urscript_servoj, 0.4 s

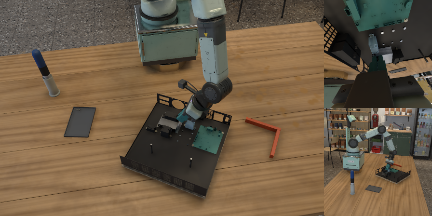R joints -13 57 1 100 -29 48 -20, 417 -9 66, -26 -42 -87, 85 -53 1, 6. Camera 1050 -164 892, -64 8 -76, 15 99 -2
servoj([-0.2262, 1.0024, 0.0127, 1.7437, -0.4979, 0.8376, -0.3497])
rq_move(239)

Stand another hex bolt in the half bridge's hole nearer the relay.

servoj([-0.2251, 1.0062, 0.0127, 1.7394, -0.4978, 0.8375, -0.3508])
rq_move(242)
